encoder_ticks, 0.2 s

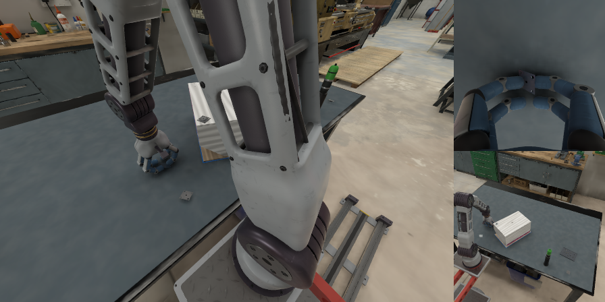R joints -13 16 129 -4 32 -80, 729 83 2, 6 -3 -100, -10 99 -3, 12, tips 18 -15 128, 18 13 128, -18 13 128, -18 -13 128. Torso joints 221. Base. Camera 311 138 435, 53 -45 -72, -65 -76 0
1903,2233,3513,2000,2417,1141,12,18,-15,128,18,13,128,-18,13,128,-18,-13,128,221,0,0,2048

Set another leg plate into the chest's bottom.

1910,2226,3511,2001,2425,1133,18,18,-17,130,18,17,131,-18,17,131,-18,-18,131,221,0,0,2048
